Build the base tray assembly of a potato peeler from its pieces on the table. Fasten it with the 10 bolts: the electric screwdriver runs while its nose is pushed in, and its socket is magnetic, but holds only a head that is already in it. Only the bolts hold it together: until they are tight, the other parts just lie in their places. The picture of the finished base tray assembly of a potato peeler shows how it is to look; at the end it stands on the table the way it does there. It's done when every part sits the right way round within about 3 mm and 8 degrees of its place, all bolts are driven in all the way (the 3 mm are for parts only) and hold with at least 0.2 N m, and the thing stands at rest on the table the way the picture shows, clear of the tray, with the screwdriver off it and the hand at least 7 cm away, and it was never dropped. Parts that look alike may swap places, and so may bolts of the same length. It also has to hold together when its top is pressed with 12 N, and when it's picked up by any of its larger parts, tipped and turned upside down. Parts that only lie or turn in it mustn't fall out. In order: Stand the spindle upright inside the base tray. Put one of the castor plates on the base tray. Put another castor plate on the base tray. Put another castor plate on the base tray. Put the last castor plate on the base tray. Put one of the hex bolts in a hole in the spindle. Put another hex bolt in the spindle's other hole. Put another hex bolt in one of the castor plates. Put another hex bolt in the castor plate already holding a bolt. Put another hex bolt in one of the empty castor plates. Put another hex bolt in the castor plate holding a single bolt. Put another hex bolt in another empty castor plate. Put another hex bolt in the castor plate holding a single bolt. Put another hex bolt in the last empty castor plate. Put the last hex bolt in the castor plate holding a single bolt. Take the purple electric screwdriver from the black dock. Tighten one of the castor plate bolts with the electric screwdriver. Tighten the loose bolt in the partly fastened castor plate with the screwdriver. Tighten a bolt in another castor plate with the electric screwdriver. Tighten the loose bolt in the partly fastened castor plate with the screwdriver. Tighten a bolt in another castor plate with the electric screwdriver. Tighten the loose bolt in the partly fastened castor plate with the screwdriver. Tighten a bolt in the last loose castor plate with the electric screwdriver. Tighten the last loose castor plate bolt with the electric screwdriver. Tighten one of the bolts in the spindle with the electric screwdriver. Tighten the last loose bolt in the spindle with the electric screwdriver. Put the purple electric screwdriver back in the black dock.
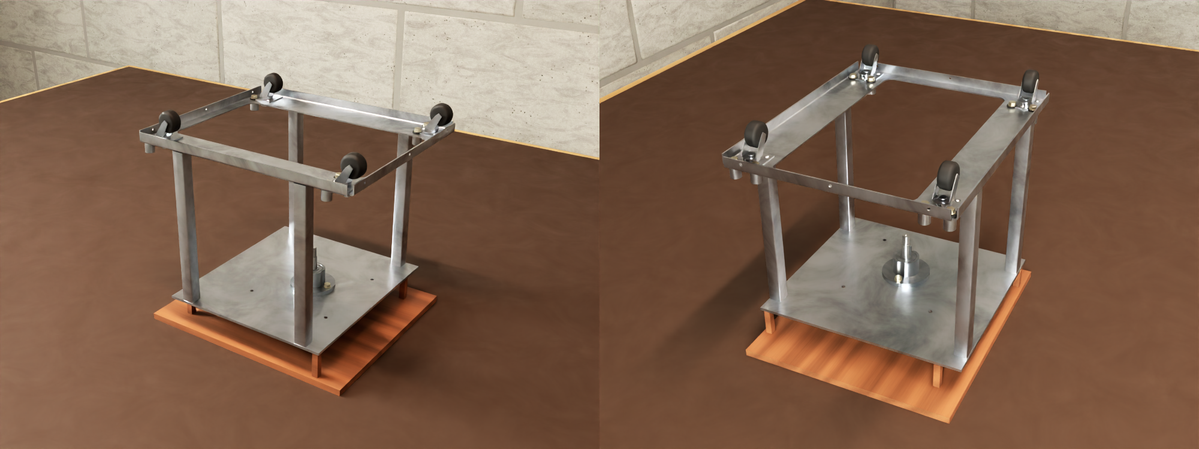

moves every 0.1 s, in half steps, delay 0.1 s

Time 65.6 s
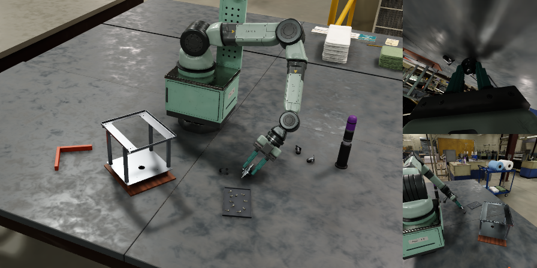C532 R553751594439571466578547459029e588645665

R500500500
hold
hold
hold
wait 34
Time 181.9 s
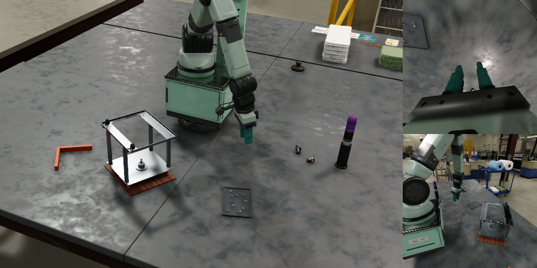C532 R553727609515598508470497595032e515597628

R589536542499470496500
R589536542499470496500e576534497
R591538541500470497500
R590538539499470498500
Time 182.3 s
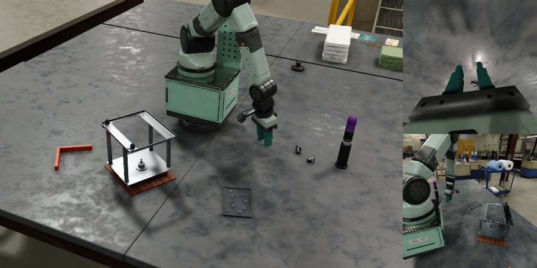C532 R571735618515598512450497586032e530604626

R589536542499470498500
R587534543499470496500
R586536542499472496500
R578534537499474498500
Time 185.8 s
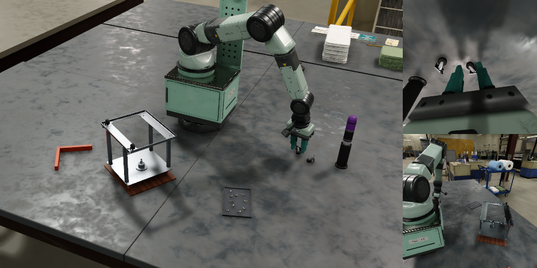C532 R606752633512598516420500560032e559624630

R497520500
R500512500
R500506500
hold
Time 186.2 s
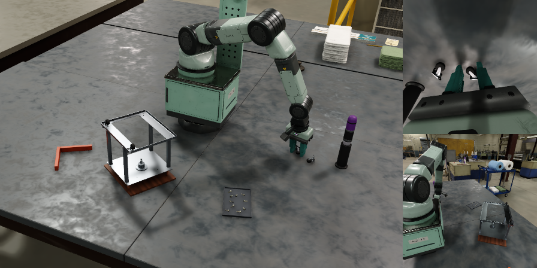C532 R606756633512598516420500561032e560627629

hold
R500500500500502500497
hold
hold
R500500500500500500497
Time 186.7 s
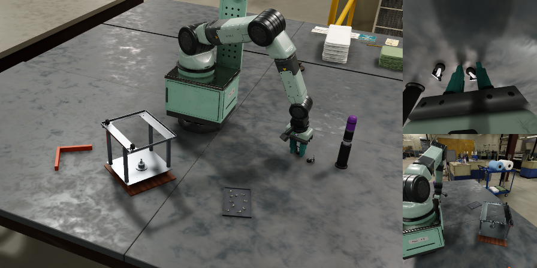C532 R606756633512598516421500561030e560627629

hold
R500500500500500500497
hold
R500500500500500500497
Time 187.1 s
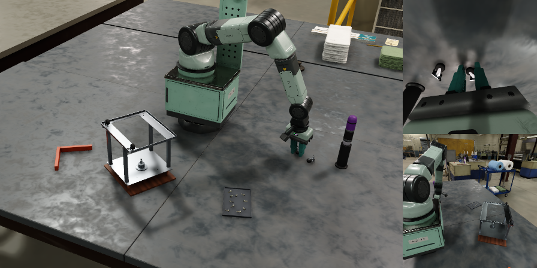C532 R606756633512598516421500561023e560627629

hold
R500500500500500500497
hold
R500500500500500500497
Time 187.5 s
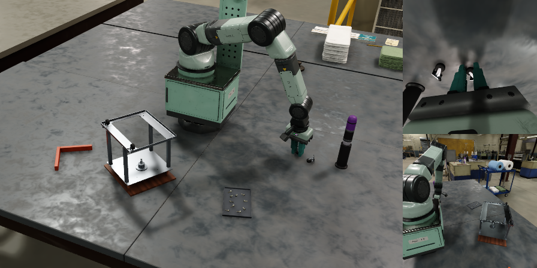C532 R606756633512598516421500561019e560627629

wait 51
R500498500
R500494500
R498488501503502500500
R496482501506510505500
R488480501512522513500
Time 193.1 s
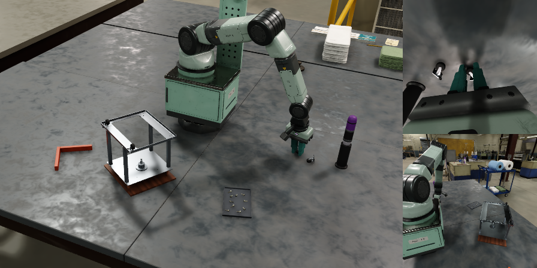C532 R606755633512598517421499562019e559627629

R485484503520536520500
R479488505525548529500
R477492506527554535500
R475496506528556539500
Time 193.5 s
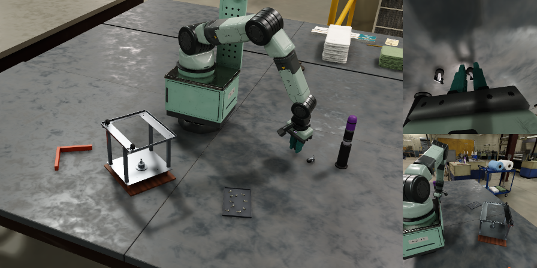C532 R603752634504596527440480577019e558627628

R473498507529558543500
R476496507525556546500
R476494507524554547500
R476494507521550549500
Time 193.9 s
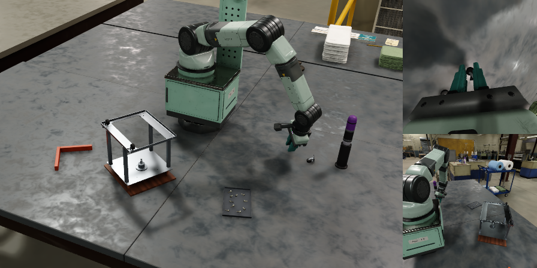C532 R598751635491588547486452587019e559633626

R475496506518548553500
R477496506517544554500
R476496505516544557500e521546505
R477496506515540558500
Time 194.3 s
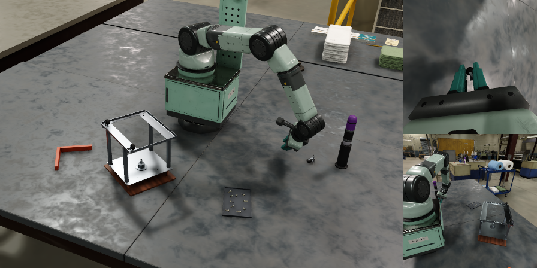C532 R593749637480575563535445576019e562641626

R479496505511536561500
R479496505509534560500
R479496505509532560500
R481496504508528559500
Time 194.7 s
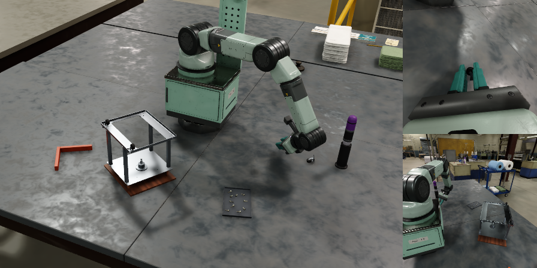C532 R589748637471560575571461559019e566651627

R482502503507524554500
R488506504506518543500
R492512503505510528500
R494512502502506516500
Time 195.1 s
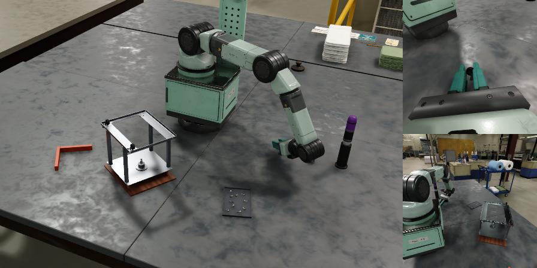C532 R585748638466543584591491541019e567662627

R496512501500502507500
R499508498
R500506500
R500502500500500500516
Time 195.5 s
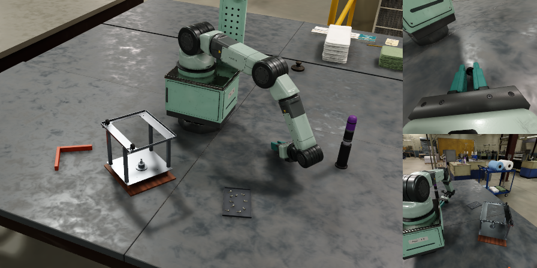C532 R584751638465538586592500538019e567667627

hold
hold
hold
hold
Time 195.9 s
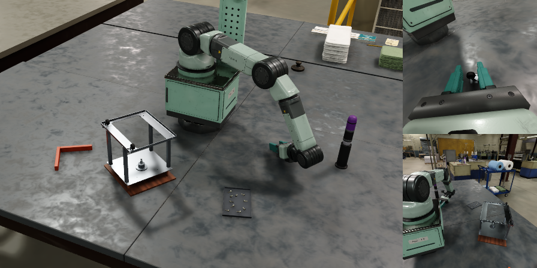C532 R584751638465538586592500538035e567667627

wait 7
R500498500
R502492499
R500484497500502500500
R501476494494504502500
R503472493486508508497
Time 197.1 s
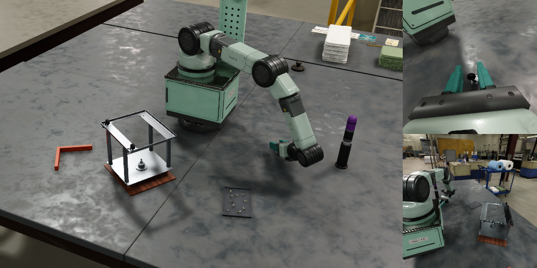C532 R584749638465538586593501537035e567666627

R504476495473514514500
R504486495462520522497
R502494496451528528500e522416538
R502502496445534530497
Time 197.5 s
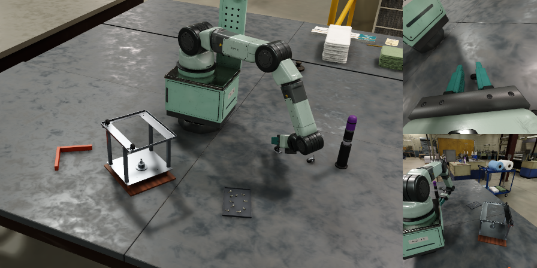C532 R585745637469552580595519524029e569653629

R502504496441540527500
R500504497441544525497
R500504497445548522500
R502504496445550520500
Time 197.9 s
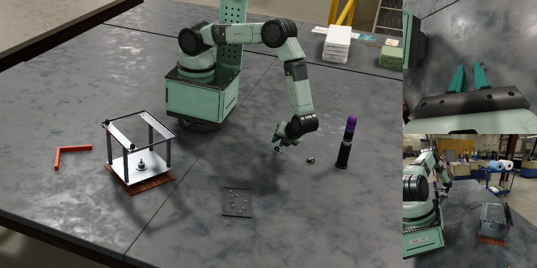C532 R585745637477574563591539488023e573635640

R502506496444556515500
R500506497448558510500e514448571
R500506497447562506500
R502504496450562502503
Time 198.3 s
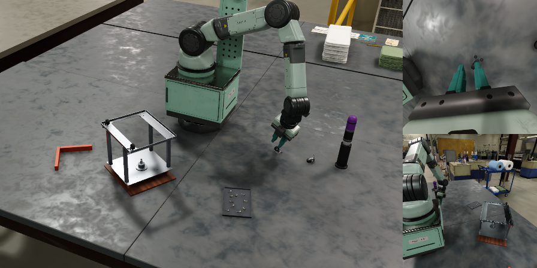C532 R585747636489593534568532434023e576623653

R500504497454560498500
R500504497460554496500
R502502499472538495497
R500500500480524497500
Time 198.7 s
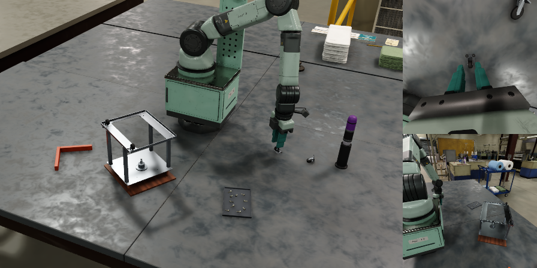C532 R585748635498600506534506406026e577616665

R500500500492512499500
hold
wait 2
R500500500500500500503
hold
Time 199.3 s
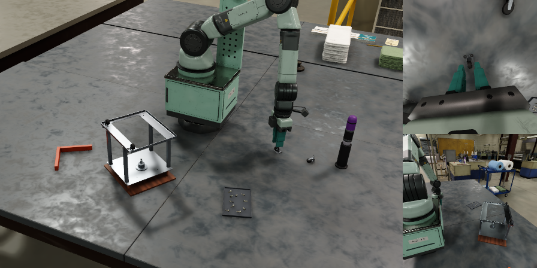C532 R585748635500600500527500404023e577614667

hold
R500500500500500500497
hold
hold
